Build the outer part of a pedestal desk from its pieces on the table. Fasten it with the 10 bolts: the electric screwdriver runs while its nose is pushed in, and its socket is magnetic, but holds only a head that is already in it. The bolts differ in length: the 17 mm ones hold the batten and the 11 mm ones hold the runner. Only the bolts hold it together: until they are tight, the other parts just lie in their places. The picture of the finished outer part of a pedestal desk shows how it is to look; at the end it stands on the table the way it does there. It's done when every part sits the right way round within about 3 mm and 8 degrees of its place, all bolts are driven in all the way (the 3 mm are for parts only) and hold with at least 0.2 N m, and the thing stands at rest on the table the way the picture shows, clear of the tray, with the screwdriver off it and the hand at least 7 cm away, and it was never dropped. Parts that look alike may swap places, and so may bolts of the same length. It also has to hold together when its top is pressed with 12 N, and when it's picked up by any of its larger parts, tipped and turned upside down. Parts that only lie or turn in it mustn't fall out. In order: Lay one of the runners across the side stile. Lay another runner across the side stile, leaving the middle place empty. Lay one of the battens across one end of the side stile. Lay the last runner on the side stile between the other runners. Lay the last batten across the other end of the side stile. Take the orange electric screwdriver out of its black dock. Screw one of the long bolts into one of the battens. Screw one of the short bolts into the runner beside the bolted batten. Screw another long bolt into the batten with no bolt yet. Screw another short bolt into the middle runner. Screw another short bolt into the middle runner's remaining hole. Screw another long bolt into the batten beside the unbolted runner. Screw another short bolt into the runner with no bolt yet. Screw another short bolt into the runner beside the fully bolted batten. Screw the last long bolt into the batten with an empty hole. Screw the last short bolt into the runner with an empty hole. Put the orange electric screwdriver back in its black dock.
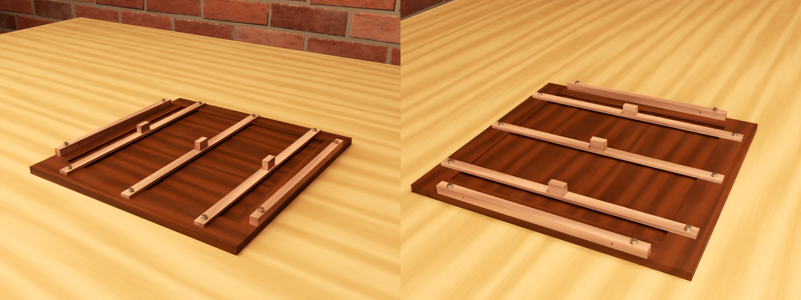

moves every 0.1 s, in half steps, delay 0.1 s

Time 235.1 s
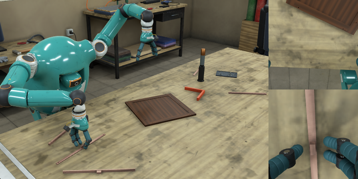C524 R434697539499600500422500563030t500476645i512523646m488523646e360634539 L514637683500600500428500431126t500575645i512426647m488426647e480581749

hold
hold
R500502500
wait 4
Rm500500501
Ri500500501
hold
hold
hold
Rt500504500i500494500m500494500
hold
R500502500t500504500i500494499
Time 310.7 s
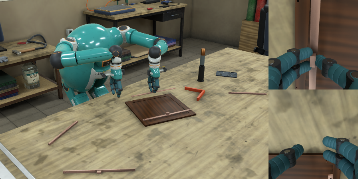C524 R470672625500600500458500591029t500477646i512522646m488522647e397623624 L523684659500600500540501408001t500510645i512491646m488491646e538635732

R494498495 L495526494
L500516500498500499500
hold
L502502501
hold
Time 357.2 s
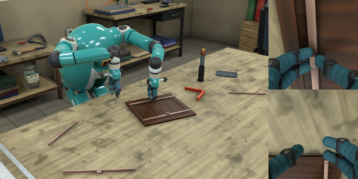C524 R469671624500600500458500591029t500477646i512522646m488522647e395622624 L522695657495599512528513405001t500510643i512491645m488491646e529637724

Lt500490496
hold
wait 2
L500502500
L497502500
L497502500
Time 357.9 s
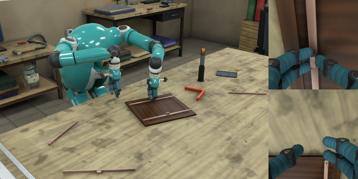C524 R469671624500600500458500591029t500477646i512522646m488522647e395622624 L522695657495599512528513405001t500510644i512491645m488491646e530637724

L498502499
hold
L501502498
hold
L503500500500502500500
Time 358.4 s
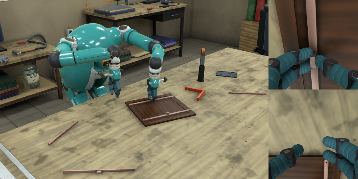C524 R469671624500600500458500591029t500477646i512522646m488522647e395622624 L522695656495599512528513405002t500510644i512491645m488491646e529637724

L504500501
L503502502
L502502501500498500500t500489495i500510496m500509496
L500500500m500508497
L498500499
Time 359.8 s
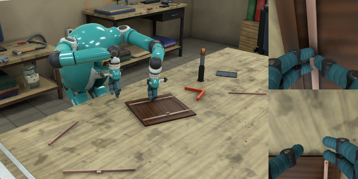C524 R469671624500600500458500591029t500477646i512522646m488522647e395622624 L522695657495599512528513405000t500507643i512493645m488494645e530636724

hold
hold
hold
hold
hold
hold
hold
hold
hold
hold
hold
hold
hold
Lm500509496
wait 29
Li500510496
hold
hold
hold
hold
hold
hold
hold
hold
hold
hold
Lt500494498i500506498m500506498
Lt500499499i500502499m500501499
Lt500501500i500499500m500499500
Lt500503500i500497500m500497500
Lt500504500i500496500m500496500
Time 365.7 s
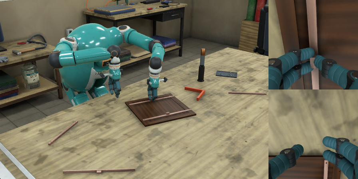C524 R469671624500600500458500591029t500477646i512522646m488522647e395622624 L522695657495599512528513405000t500508643i512493645m488494645e530636724

Lt500506500i500492500m500493500
Lt500508501i500488502m500491501
Li500487502m500492501
Lt500505502i500494502
Lm500496501
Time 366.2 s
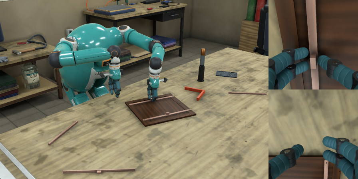C524 R469671624500600500458500591029t500477646i512522646m488522647e395622624 L522696657495599512528513405015t500517644i512483646m488485646e530636724

L500498500t500502501
L500492500
L500482500498500499500t500503500i500499499m500498500
L498472499494500498500t500502500i500499500
L497466500491500496500t500503500i500497500m500497500
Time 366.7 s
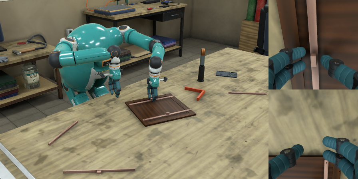C524 R469671624500600500458500591029t500477646i512522646m488522647e395622624 L522694657495599511528512405022t500520645i512481647m488481646e530635725

L499464502487500493500
L499468502486500495500t500502500m500498500
L500478500491500496500
L500488500m500499500
L500496500498500499500
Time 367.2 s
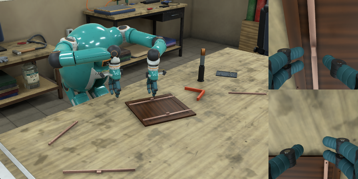C524 R469671624500600500458500591029t500477646i512522646m488522647e395622624 L522685657500600501528501404028t500523645i512478647m488478646e535631729

hold
hold
hold
L500500500
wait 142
Rt500498501i500502501m500502501
Rt500487504i500513504m500513504
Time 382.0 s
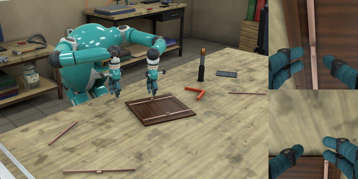C524 R469671624500600500458500591029t500477646i512522646m488522647e395622624 L522685657500600500528500404028t500523645i512478647m488478646e536631730

Rt500472505i500527504m500527504
Rt500458501i500543500m500543500
Rt500460496i500540496m500540496
Rt500474495i500528495m500528495
Ri500513497m500513497
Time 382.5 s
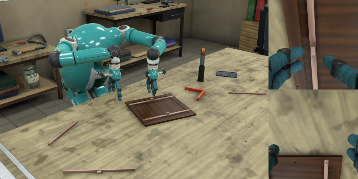C524 R469671624500600500458500591116t500433648i512566649m488566649e395622624 L522685657500600500528500404028t500523645i512478647m488478646e536631730

Rt500495498i500505499
hold
hold
hold
hold
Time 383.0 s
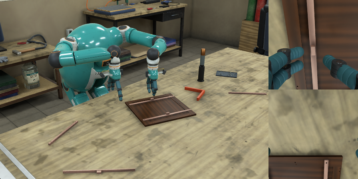C524 R469671624500600500458500591126t500424645i512574647m488574647e395622624 L522685657500600500528500404028t500523645i512478647m488478646e536631730

Rt500502500i500498500m500499500
R495500496500504500500
R486498492500510500500t500503501m500499500
R472498480500520500500t500502501i500499500m500499500
R460498466500530500500t500509503i500494502m500493502
R447498457500542500500t500516504i500488504m500488504
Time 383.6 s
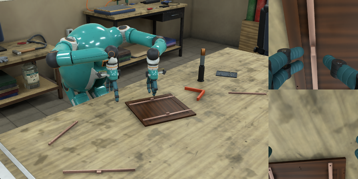C524 R465671621500600500468500595126t500428646i512572647m488572647e392622624 L522685657500600500528500404028t500523645i512478647m488478646e536631730

R435498453500552500500t500524504i500482504m500482504
R430500447500558500500i500485503
R429500441500558500500t500516501i500487502m500487502
R427500437500558500500t500507499i500493500m500493500
R426496439500560500500t500509498i500492499m500492499e448480514
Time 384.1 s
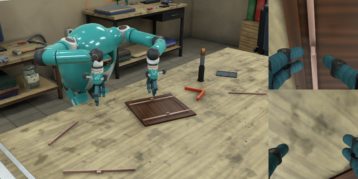C524 R446671607500600500519500598081t500454650i512552651m488553651e376620625 L522685657500600500528500404028t500523645i512478647m488478646e536631730

R427500440500560500500t500505498i500495498m500495498
R430506440499560502500t500510496i500491497m500491497
R428512436499560502500t500508496i500492497m500492497
R428508433500560500500t500513495i500487496m500487496
R428508436500560500500t500513495i500485496m500485496
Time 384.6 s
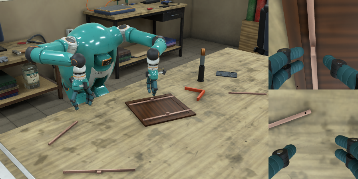C524 R426672590500600500569500572056t500466646i512540648m488540648e364616629 L522685657500600500528500404028t500523645i512478647m488478646e535630730

R430510440500558500500t500513495i500486497m500486497
R429514441499558502500t500506497i500493498m500493499
R429518441499560502500t500504497i500496498m500496499
R430522437499560502500t500499498i500500498m500500499
R431522435498560499500t500501498i500499498m500498498
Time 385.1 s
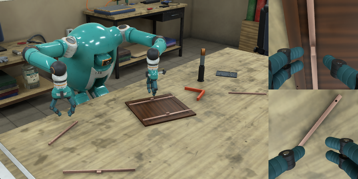C524 R406676573500600501597500523029t500480640i512525644m488526645e360617631 L522685657500600500528500404028t500523645i512478647m488478646e535630730

R433522439498560499500t500498499i500501499m500501499
R434522445499558502500t500501498i500499498m500499498
R440520454499550502500t500498499i500501499m500501499
R447520461499542502500t500501499i500499499m500499499
R460514471499530502500t500498500i500501500m500501500
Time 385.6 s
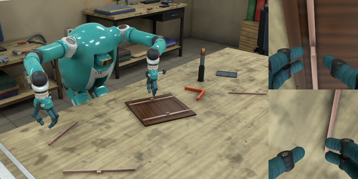C524 R388681558500600500596500471029t500479638i512525641m488525642e363621629 L522685657500600500528500404028t500523645i512478647m488478646e535630730

R476508478499518502500t500503498i500498499m500498499
R489504487500510500500
hold
Ri500499499m500499499
Rm500499499
hold
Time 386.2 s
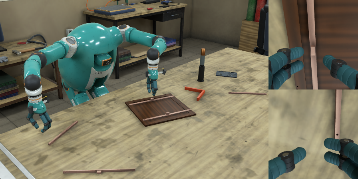C524 R384683554500600501591500459025t500481636i512523640m488523641e368624627 L522685657500600500528500404028t500523645i512478647m488478646e535630730

Rt500500499
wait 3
Ri500500499m500500499
hold
hold
Rt500500499i500500499m500500499
hold
Ri500500499m500500499
Rt500499498i500499498m500500498
Rt500500498i500499497m500499497
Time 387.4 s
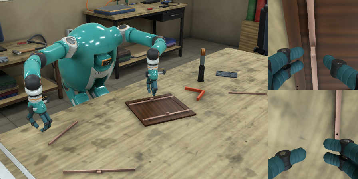C524 R384683554500600501591500459024t500482633i512522638m488522639e368624627 L522685657500600500528500404028t500523645i512478647m488478646e535630730

Rt500509490i500487487m500487486
Rt500497498i500499494m500498493
Rt500496499
hold
Rt500497501i500503501
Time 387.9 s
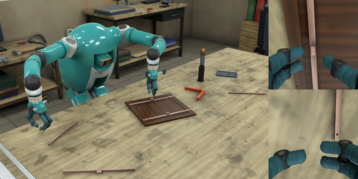C524 R384683554500600501591500459020t500481629i512518630m488518630e368624627 L522685657500600500528500404028t500523645i512478647m488478646e535630730

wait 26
R502500501
R509504504
R517510510
R533518516
R545524523499500502500
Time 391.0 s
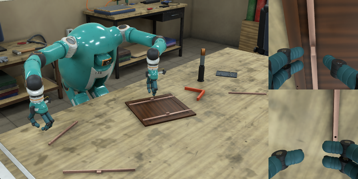C524 R386684555500600500591500459024t500479629i512520631m488519630e367624627 L522685657500600500528500404028t500523645i512478647m488478646e535630730

R553528529
R554530532
R552532528
R541536522
R522538514
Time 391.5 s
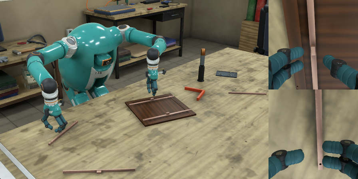C524 R400692562499600500591501459024t500479629i512520631m488519630e365625628 L522685657500600500528500404028t500523645i512478647m488478646e535630730

R506536505
R502528501
R500520500
R500514500498500499500
R498510499
